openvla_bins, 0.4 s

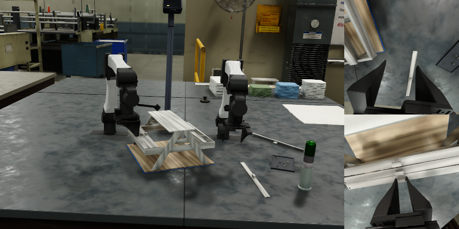R -152 80 1455, -3 96 27, 35 26 -90, 23. L 253 105 1425, -2 96 28, 100 3 -4, 75. Camera 589, 3 -96 -27

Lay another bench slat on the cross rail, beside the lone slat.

128 124 127 125 128 127 77 128 128 128 128 128 128 255
